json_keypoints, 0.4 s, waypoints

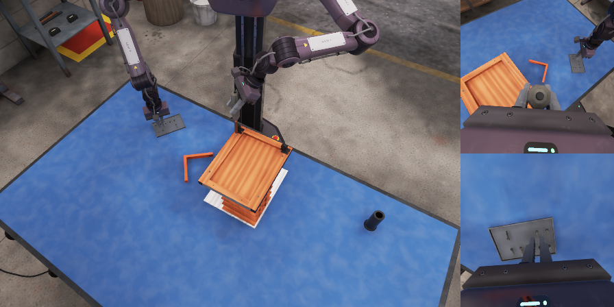R 359 -343 37, 0 0 -100, 53 -85 0, 9. L 457 41 343, 29 -51 -81, -87 -50 0, 29. Base. Camera 1208 247 1186, -54 -16 -83, -23 97 -4
{"right": {"points": [359.0, -343.1, 157.4, 351.2, -330.8, 37.4, 366.4, -355.1, 37.3]}, "left": {"points": [421.4, 102.6, 439.9, 435.4, 29.2, 342.9, 477.6, 53.6, 342.8]}, "base": [0.0, 0.0, 0.000]}

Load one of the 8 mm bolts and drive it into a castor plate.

{"right": {"points": [358.8, -343.2, 157.4, 350.9, -330.6, 37.4, 366.6, -355.4, 37.4]}, "left": {"points": [419.3, 101.3, 439.2, 445.6, 35.0, 342.1, 463.0, 45.1, 342.1]}, "base": [0.0, -0.1, 0.000]}
